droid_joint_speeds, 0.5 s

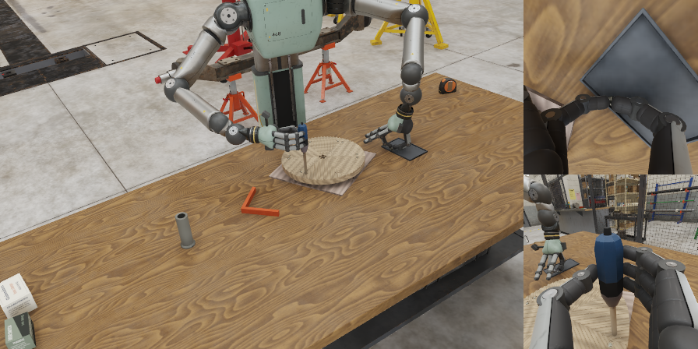R joints 27 51 -45 93 -14 29 138, 625 -135 954, 49 87 -1, 87 -49 1, 25, tips 0 -22 144, 23 21 147, 0 20 146, -23 20 146. L joints 83 38 -111 75 -63 16 6, 548 248 768, -14 -22 -97, 52 81 -26, 1, tips 0 10 129, 23 -103 129, 0 -9 130, -23 -102 129. Torso joints 723. Base. Camera 2112 -591 1801, -83 17 -53, 27 96 -11

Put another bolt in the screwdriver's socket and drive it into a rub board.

[0.00, 0.00, 0.00, 0.00, 0.00, 0.00, 0.00, 0.92, 0.000, 0.000, 0.000, 0.000, -0.001, -0.001, 0.000, 0.000, -0.001, 0.000, 0.000, -0.001, 0.01, 0.01, -0.01, -0.02, 0.00, 0.00, -0.03, 1.00, 0.000, -0.004, -0.004, 0.000, 0.008, 0.008, 0.000, 0.007, -0.003, 0.000, 0.013, 0.011, 0.000, 0.000, 0.000, 0.000]
